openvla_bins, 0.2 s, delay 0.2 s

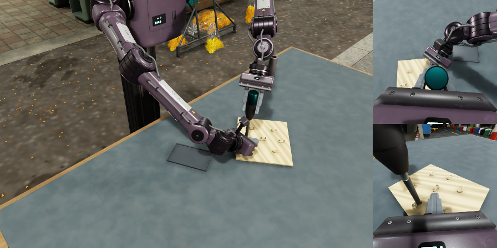R 257 65 1099, 71 3 70, 60 50 -63, 0. L 224 -52 1024, -19 98 11, -94 -22 27, 35. Base. Camera 772, -1 -77 -64

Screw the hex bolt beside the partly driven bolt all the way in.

128 128 128 128 128 128 0 131 124 129 128 128 128 0 128 128 128
